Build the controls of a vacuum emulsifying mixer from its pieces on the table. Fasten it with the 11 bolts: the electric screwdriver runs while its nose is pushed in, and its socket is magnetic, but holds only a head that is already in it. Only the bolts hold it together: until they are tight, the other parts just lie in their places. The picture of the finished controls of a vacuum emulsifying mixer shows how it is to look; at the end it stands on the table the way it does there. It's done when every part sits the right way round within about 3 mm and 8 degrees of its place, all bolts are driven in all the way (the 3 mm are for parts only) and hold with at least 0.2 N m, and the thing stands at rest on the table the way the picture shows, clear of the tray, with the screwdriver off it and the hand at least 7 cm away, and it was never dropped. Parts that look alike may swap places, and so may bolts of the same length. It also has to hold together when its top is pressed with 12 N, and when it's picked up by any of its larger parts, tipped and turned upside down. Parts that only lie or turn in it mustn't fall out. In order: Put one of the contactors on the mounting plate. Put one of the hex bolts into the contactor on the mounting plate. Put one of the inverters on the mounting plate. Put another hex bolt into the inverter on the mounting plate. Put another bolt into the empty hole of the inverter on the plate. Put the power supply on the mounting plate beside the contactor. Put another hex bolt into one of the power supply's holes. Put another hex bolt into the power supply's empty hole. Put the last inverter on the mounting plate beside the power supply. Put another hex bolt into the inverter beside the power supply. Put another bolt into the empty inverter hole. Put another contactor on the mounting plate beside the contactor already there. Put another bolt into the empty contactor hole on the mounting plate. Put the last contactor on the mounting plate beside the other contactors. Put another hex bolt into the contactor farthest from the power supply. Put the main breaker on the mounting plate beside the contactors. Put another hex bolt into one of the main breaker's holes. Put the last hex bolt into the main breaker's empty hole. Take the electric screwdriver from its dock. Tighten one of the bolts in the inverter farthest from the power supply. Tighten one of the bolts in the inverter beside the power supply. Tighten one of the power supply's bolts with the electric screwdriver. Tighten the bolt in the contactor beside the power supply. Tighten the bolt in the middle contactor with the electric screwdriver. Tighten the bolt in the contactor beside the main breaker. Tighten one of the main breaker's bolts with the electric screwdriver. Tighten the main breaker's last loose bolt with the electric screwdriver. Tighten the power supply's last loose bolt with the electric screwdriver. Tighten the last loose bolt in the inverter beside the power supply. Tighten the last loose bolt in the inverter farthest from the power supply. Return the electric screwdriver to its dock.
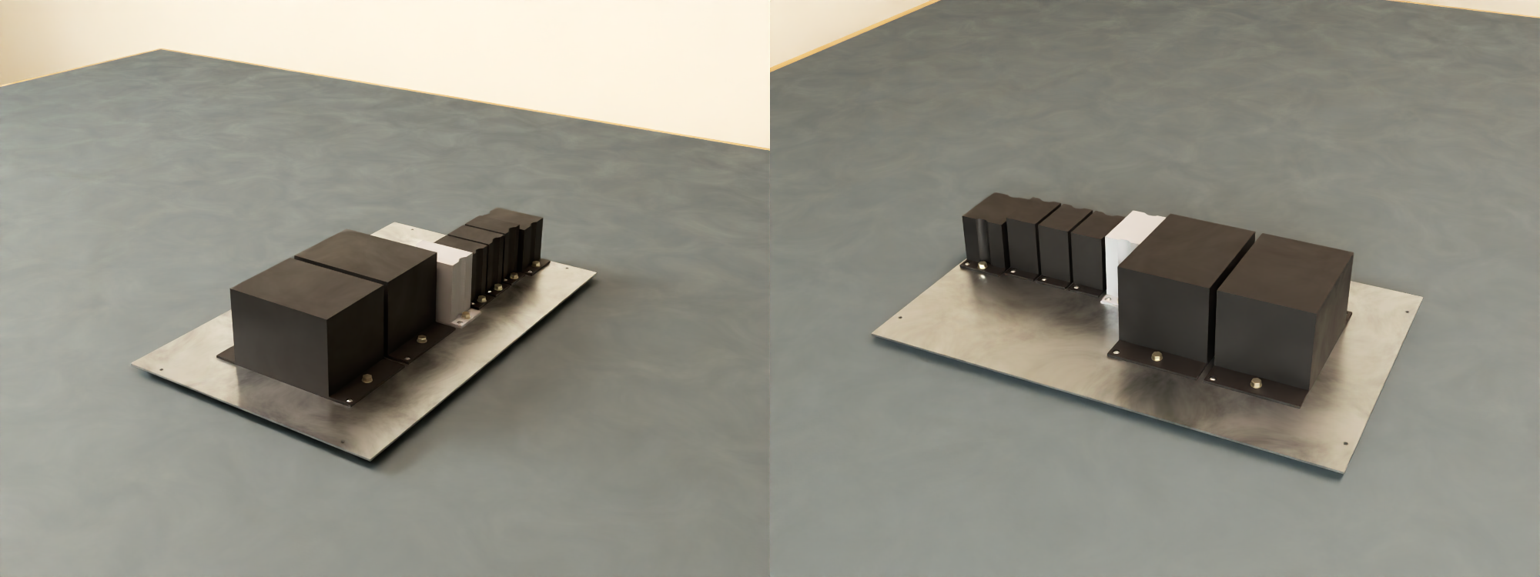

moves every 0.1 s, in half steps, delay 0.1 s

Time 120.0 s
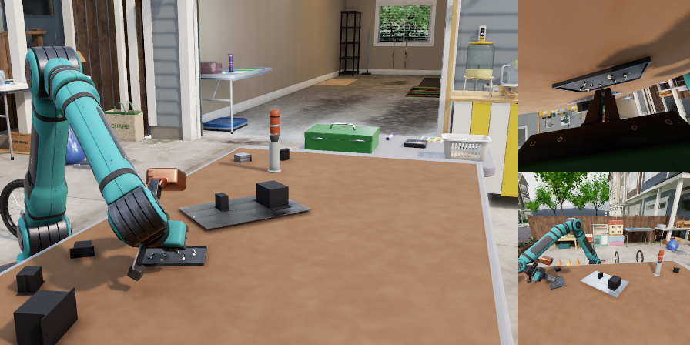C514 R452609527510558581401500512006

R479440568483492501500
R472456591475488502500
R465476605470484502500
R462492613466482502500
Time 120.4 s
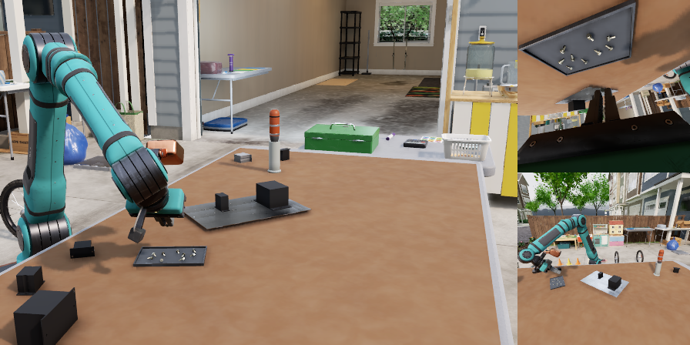C514 R447601542504569572400500505006

R464502612463482501500
R469506614463484501500
R478506619464484498500
R487506619464482498500
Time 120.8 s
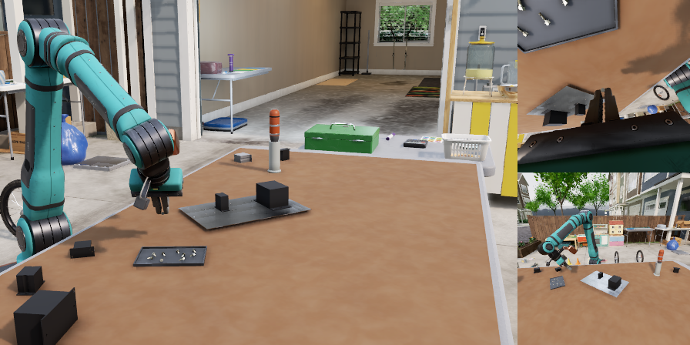C514 R442602563497583555400500494006

R496504620463482496500
R507504617465482496500
R519502614465484494500
R530502609466484493500
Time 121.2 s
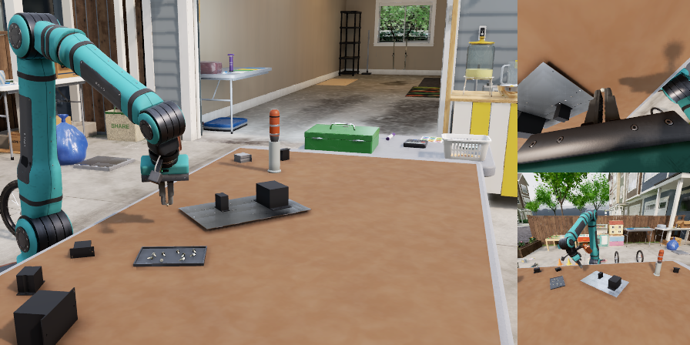C514 R442604584494594534401500483006

R538502608466484491500
R550504605467482490500
R561504600467482490500
R572506595467482490500
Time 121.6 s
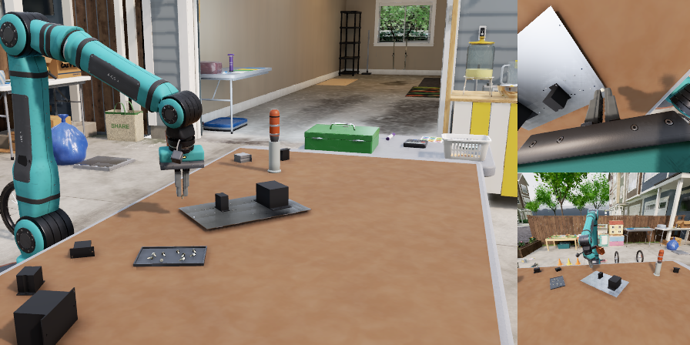C514 R451605603496599512404499472006

R583502590467482488500
R591500584468482486500
R598500575468482486500
R604502564469484485500
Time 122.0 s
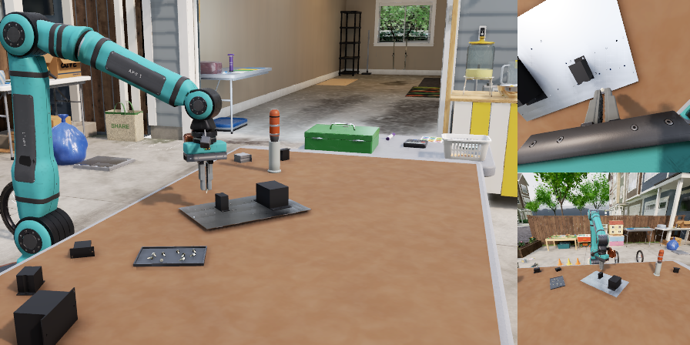C514 R466605618503599490408499462006

R612502556469484483500
R615502548471484484500
R611506543477486486500
R599512537483490490500
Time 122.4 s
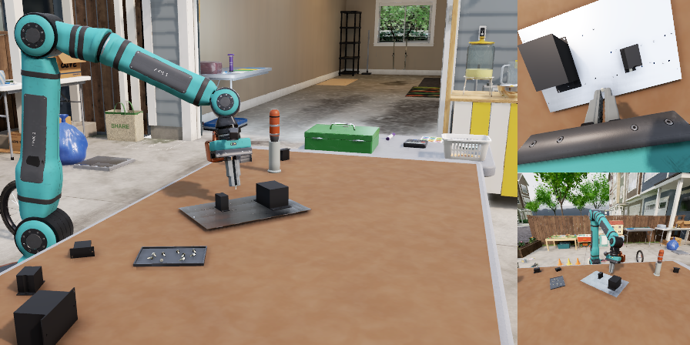C514 R487606628513595473412499453006

R581518530488494492500
R560522522494496496500
R540524515
R520520506
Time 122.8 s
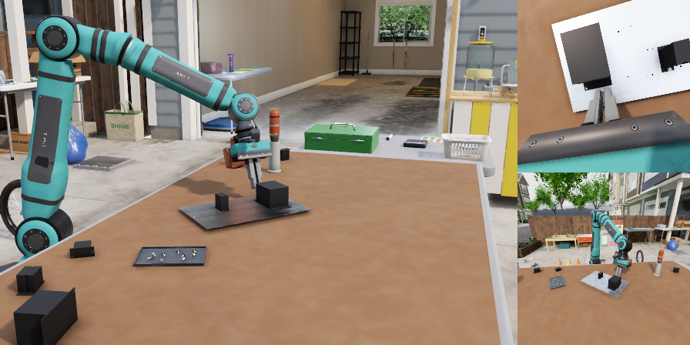C514 R499611633517593469413499451006

R508512503
hold
hold
R499498498
hold
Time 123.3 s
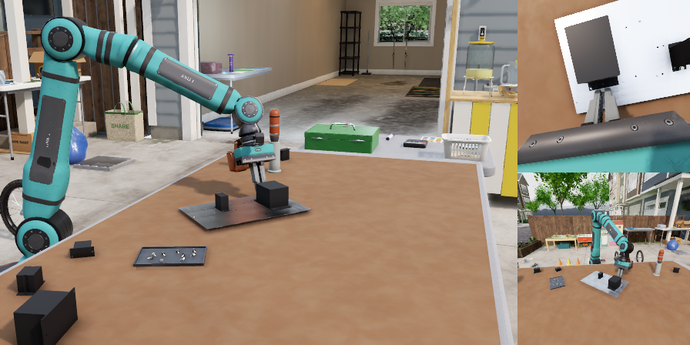C514 R500612633517594469413500451006

hold
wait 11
R500502496
R505508487
R506514484
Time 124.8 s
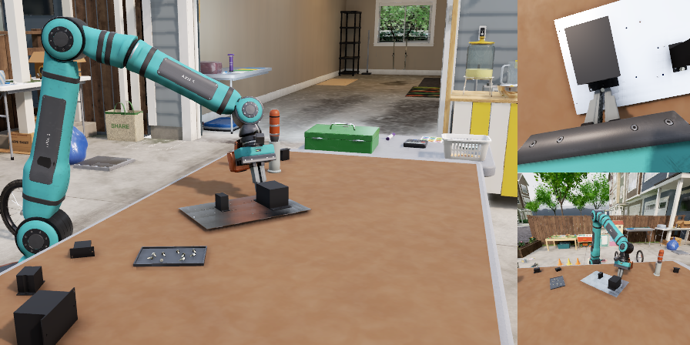C514 R501613632517594469413500451006

R503516488
R499514494
R497510499499500498500
hold
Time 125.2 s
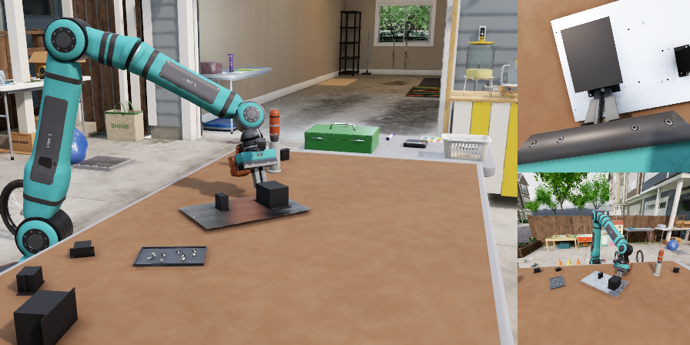C514 R501616631517593469413500451006

hold
hold
hold
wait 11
R497498499500500500514
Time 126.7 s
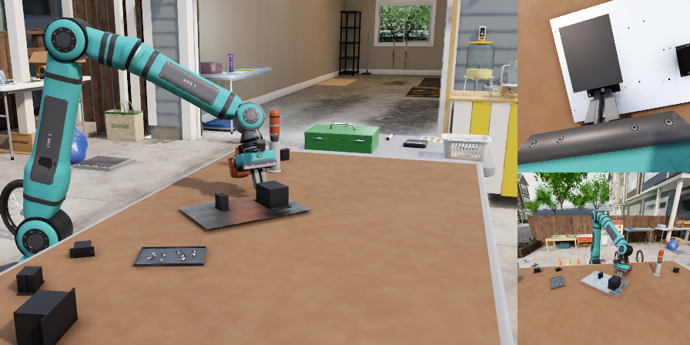C514 R501616631518593469413500451006

R498498501500500500504
hold
hold
hold
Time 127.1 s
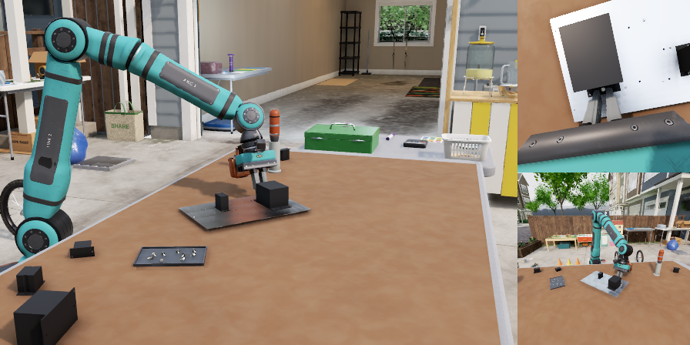C514 R501616631518593469413500451010

hold
hold
hold
hold
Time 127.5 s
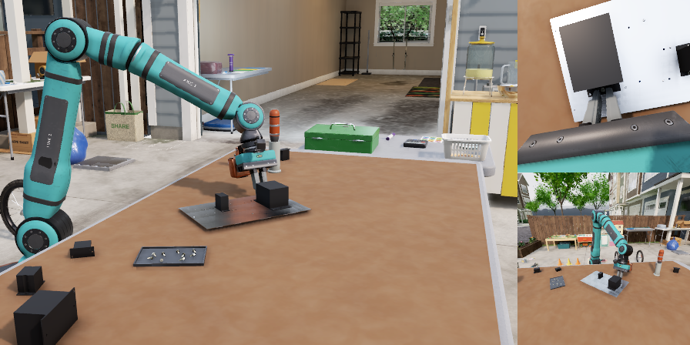C514 R501616631518593469413500451010

hold
hold
hold
hold
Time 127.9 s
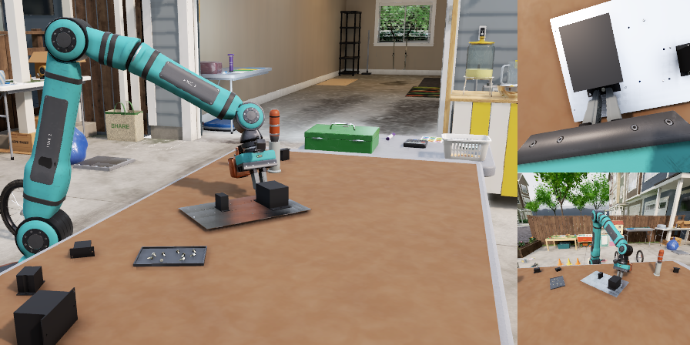C514 R501616631518593469413500451010

hold
hold
hold
hold
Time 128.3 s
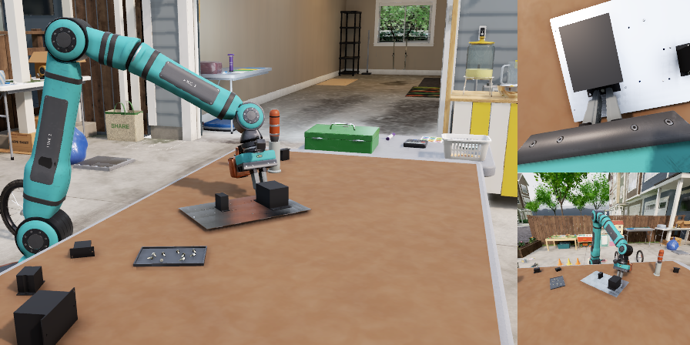C514 R501616631518593469413500451010

hold
hold
hold
hold
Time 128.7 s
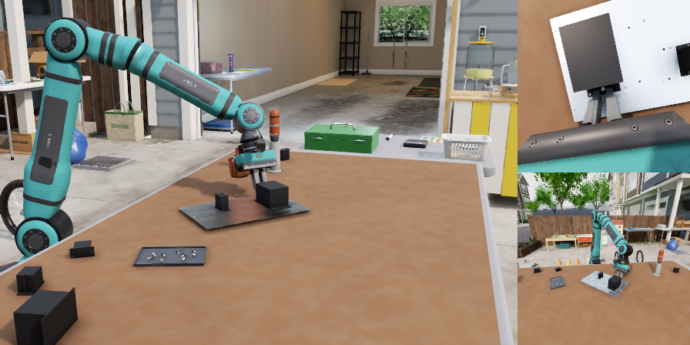C514 R501616631518593469413500451010

hold
hold
hold
hold
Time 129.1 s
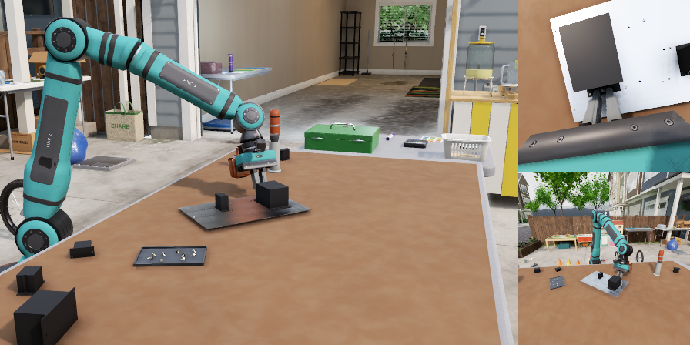C514 R501616631518593469413500451010

hold
hold
hold
hold
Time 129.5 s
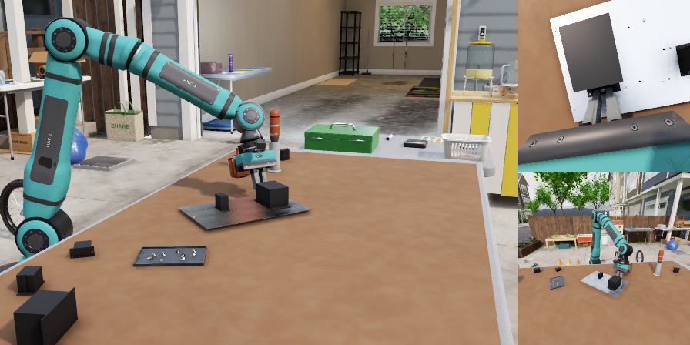C514 R501616631518593469413500451010

hold
hold
hold
hold
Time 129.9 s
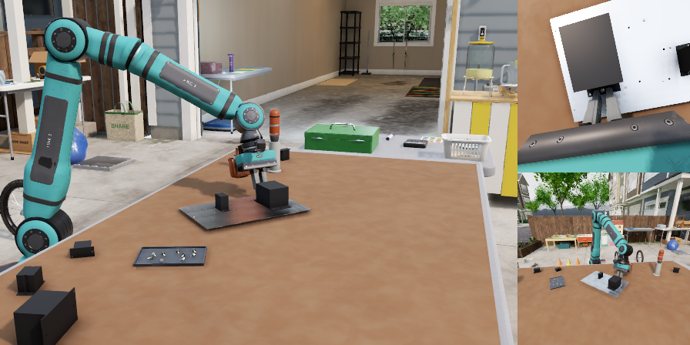C514 R501616631518593469413500451010

hold
hold
hold
hold
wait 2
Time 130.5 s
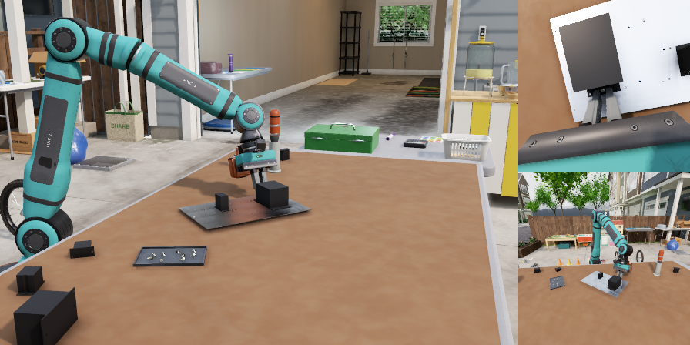C514 R501616631518593469413500451010

hold
hold
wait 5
R496488502
R494472507
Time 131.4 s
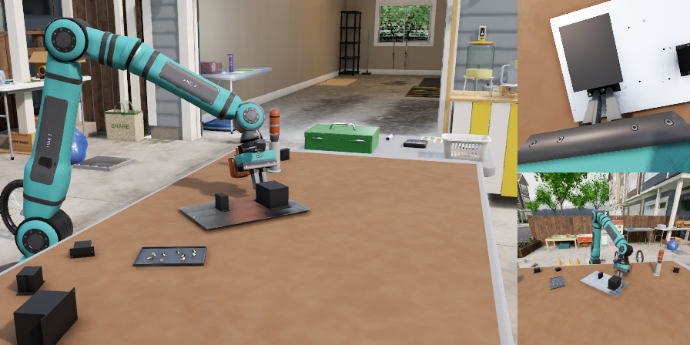C514 R501616631517593469413500451010

R487450510502502499500
R482436510503508501500
R474432500505518502500
R472438490509528505504
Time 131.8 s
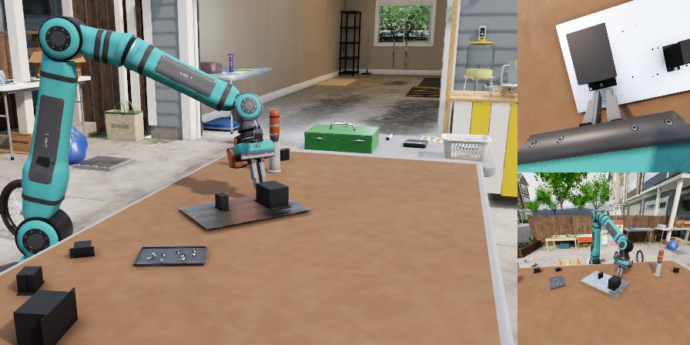C514 R499606633516594469411500455010

R469450479511536504500
R470464472513540505500
R471472469512542503500
R473480468512542503500
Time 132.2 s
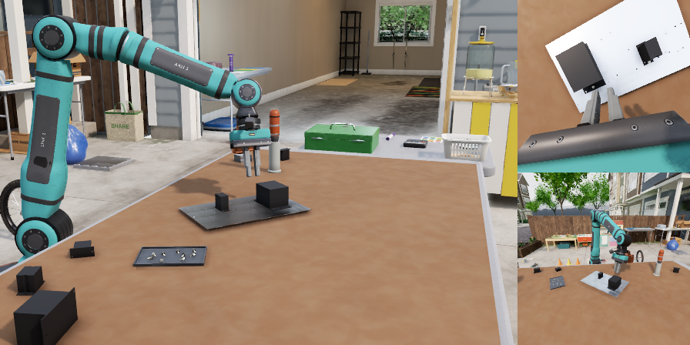C514 R493599628506596474403500477014

R476484465512542501500
R478486464513542501500
R477488462513544501500
R477490462515542500500
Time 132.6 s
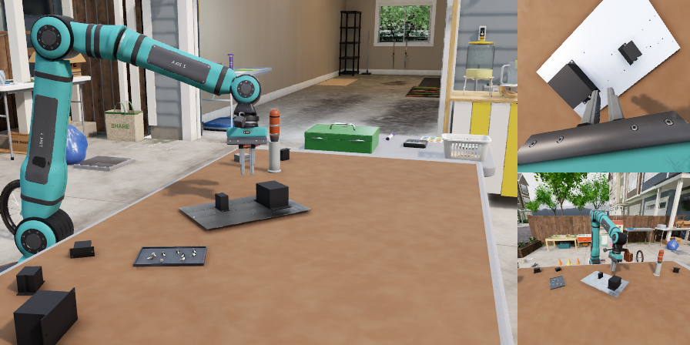C514 R490597622500598482400500504014

R476492460514542498500
R476490460514542496500
R475490463512542497500
R476490465511542495500
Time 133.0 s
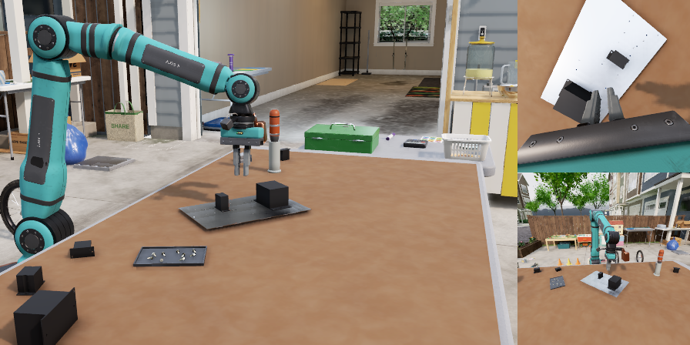C514 R486595615497600491405500530014

R478492464511542495500
R480490463512542493500
R480492463512542493500
R480492463512542493500
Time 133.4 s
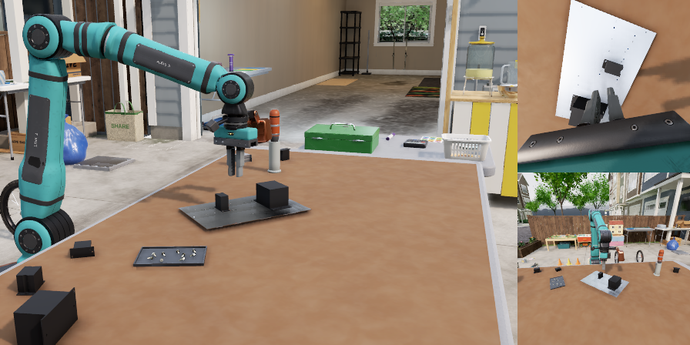C514 R482594608500600499416500555014

R480494463509542492500
R481494460509542492500
R483496462509542490500
R483496462509542490500
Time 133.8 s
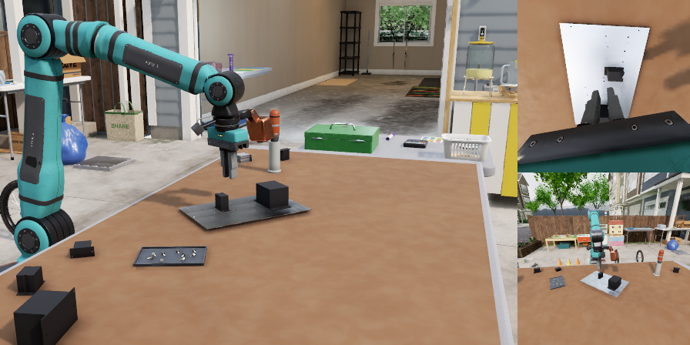C514 R479594601506600505434500575014

R483496462508542488500
R482496460506542489500
R482496458505542487500
R482498460505542487500
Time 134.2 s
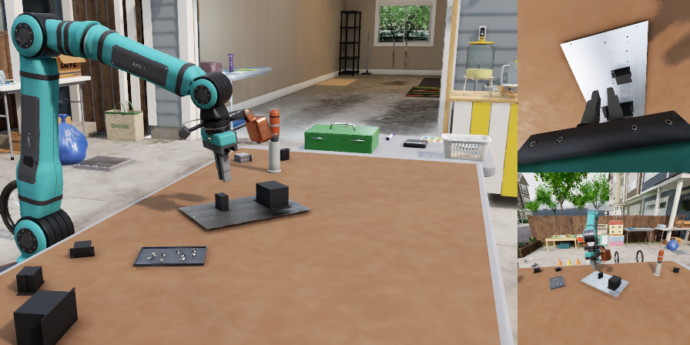C514 R476593593516598507459500591014

R482498460503542486500
R482498460503542486500
R482496460501542487500
R482498458501542487500
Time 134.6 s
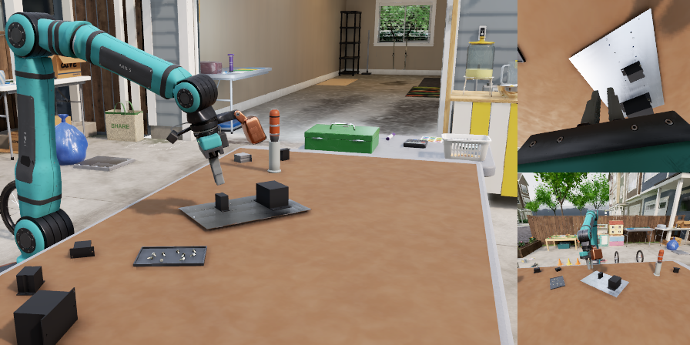C514 R473593586525597505482500598014

R482500458501542487500
R481498456500542485500
R481500456498542486500
R481500456496542486500
